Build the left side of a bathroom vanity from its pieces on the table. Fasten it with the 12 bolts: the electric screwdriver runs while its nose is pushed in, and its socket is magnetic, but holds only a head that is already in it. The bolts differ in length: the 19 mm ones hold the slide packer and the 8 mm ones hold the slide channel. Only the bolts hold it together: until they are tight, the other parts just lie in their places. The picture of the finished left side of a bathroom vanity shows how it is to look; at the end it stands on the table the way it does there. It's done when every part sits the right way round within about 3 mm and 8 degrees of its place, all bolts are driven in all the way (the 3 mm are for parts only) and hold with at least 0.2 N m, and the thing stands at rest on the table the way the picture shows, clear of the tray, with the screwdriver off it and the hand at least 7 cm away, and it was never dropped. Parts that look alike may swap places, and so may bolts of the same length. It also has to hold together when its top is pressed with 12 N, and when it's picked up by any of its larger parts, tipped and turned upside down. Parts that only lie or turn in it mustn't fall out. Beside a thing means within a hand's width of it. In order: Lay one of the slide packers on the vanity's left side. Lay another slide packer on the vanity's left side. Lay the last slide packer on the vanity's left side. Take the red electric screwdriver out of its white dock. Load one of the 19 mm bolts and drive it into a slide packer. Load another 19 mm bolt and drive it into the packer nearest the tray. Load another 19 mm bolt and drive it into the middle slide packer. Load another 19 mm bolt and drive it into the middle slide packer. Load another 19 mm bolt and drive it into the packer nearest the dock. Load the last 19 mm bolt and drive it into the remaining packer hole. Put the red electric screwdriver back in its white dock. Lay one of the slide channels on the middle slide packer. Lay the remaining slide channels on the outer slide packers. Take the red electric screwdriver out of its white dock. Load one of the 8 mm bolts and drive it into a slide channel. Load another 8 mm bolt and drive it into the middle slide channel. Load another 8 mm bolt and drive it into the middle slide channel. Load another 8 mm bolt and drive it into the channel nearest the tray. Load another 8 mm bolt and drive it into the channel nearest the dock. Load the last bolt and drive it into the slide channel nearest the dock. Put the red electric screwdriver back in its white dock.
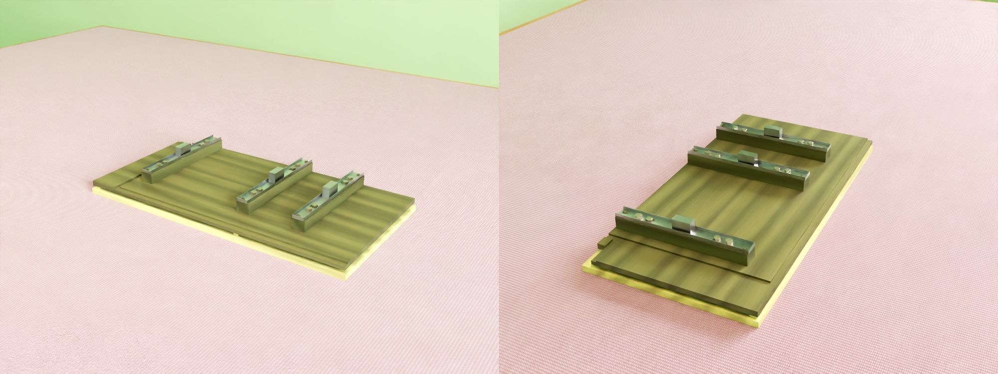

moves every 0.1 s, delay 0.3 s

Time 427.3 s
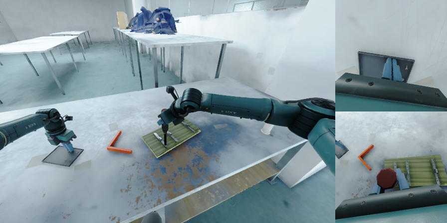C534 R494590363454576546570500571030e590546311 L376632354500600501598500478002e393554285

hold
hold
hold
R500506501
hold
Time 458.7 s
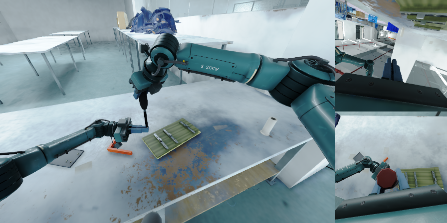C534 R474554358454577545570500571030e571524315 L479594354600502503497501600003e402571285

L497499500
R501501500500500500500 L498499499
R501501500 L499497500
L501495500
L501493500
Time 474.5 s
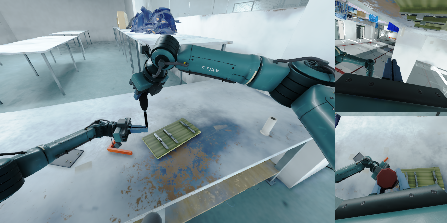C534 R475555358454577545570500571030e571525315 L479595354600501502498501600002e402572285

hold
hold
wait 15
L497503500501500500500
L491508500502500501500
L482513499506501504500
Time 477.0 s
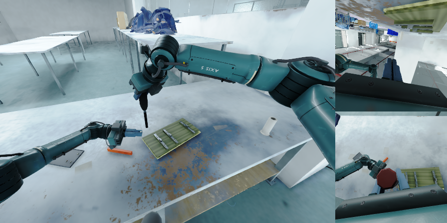C534 R474555358454577545570500571030e571525315 L469601354600510500501487599002e402572284

L452517500527513523500e488479499
Re500498499 L452516501526513523500
L452514501525514523500
L451513501523516523500
L450513501520517524500
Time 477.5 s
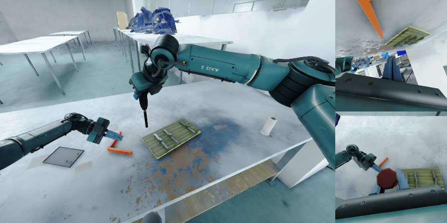C534 R474555358454577545570500571030e571524315 L445609353588548497531447579002e395562283

L450513501519518524500
L450512500517519524500
L450513499514520525500
L448513499512521526500
L448513499509522526500
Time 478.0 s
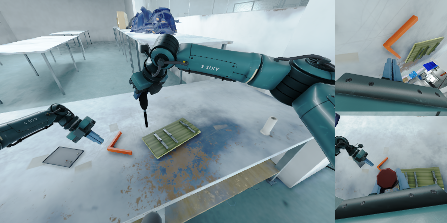C534 R474555358454577545570500571030e571524315 L419617353560580500573446541002e390554281

L450511500506521524500
L454511500504519522500
L461512501503516519500
L472515501502512515500
L482517501501507509500
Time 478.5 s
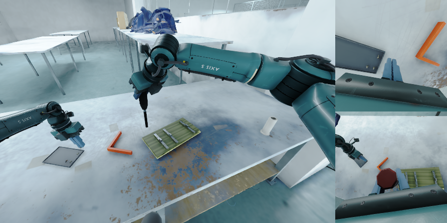C534 R474555358454577545570500571030e571524315 L393623353519598500598481500002e389549281

L492515500500503504500
L498510500
L500505500
hold
hold
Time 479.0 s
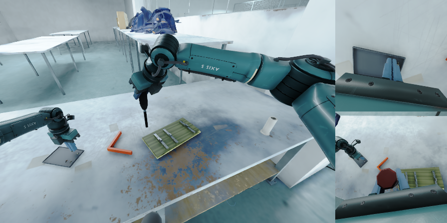C534 R474555358454577545570500571030e571524315 L382631353500600500599500484002e390551282

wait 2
L500502500
L501505500
L501506500
L501505500500500500515
L500503500500500500510
hold
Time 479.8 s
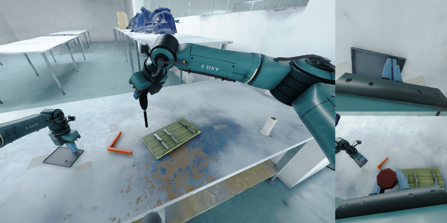C534 R474555358454577545570500571030e571524315 L382632353500600500599500484002e391552283

L500501499
hold
hold
L500501500500500500500
hold
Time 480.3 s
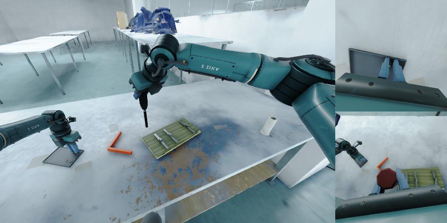C534 R474555358454577545570500571030e571524315 L382634353500600500599500485012e392553283

L500500500
L500497500
L500493500
L500490501
L500491501
hold
L500498500
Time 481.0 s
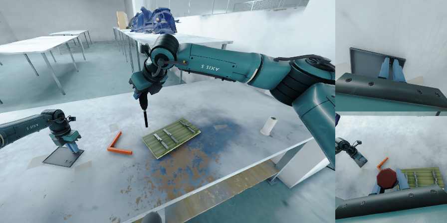C534 R474555358454577545570500571030e571524315 L382632353500600501599500484012e391552283

hold
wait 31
L500500500500500500503
L500500499
L500501498500500500495
hold
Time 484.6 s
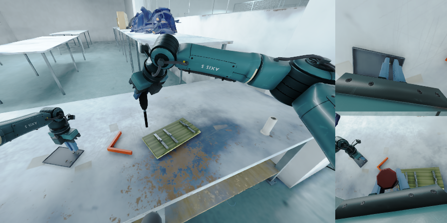C534 R474555358454577545570500571030e571524315 L382630354500600501599500485013e391551282

L499500500
hold
hold
hold
hold
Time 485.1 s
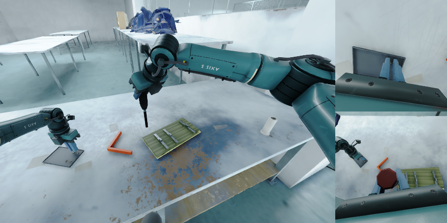C534 R474555358454577545570500571030e571524315 L382630353500600501599500485010e390551282

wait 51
L500503499
L500506499
L500506500
L501505501
L500504500
L500504500
hold
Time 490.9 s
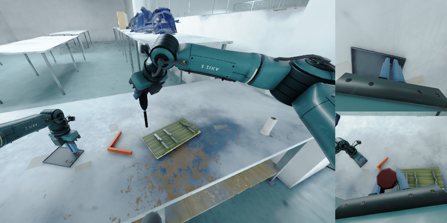C534 R474555358454577545570500571030e571524315 L382632353500600500599500485010e391552282

hold
hold
L500500499
hold
hold
hold
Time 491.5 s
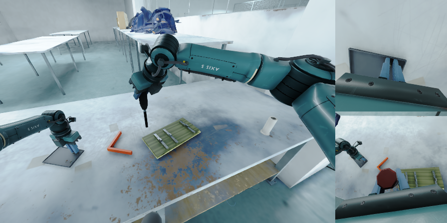C534 R474555358454577545570500571030e571524315 L382633353500600500599500485010e392553283

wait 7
L500500501
L500501502
hold
L500502500
hold
L500502500500500500491
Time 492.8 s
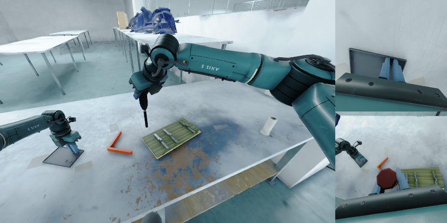C534 R474555358454577545570500571030e571524315 L382634353500600500599500485010e392553283

hold
hold
hold
hold
hold
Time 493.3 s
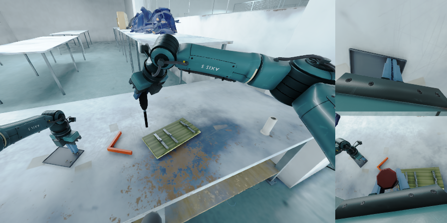C534 R474555358454577545570500571030e571524315 L382634354500600501599500485002e392553283

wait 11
L500497500
L500489499
L507478499500497497500
L518469499499492492500e493483496
L532469500498485485500
L543477500497480480500
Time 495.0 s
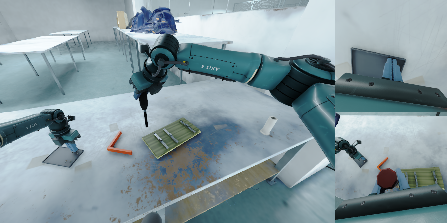C534 R474555358454577545570500571030e571524315 L382631353500600500599500485002e391552283

L549486499495477477500
L551489499492476476500
L551489499490477476500
L549488500489478476500
L549489500487479476500
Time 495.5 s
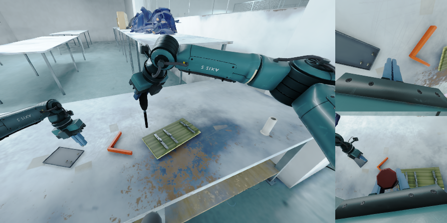C534 R474555358454577545570500571030e571524315 L402619353531595500594469517002e388549280

L550489500484480476500
L550489499482481477500
L550488499481482477500
L550488499480484477500e506513503
L549487500478485477500
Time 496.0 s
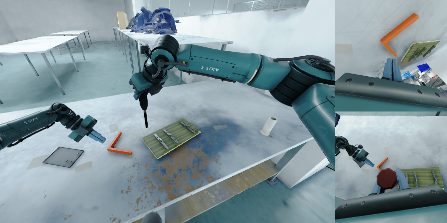C534 R474555358454577545570500571030e571524315 L428613353568573499559445559002e390554281

L547486501477487477500
L547485501476489477500
L546487500475490478500
L545488500475492478500
L541488499477494480500
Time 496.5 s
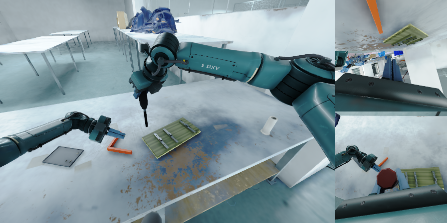C534 R474554358454577545570500571030e571524315 L453605353592539499518460590002e394561283

L535488500480496483500
L526488501486497488500
L519488501492499493500
L512489500
L507492500
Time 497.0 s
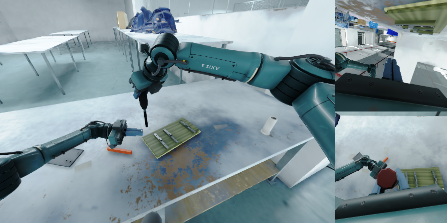C534 R474554358454577545570500571030e571524315 L474599354600504501499496600002e401571285

L503496500
hold
hold
hold
hold
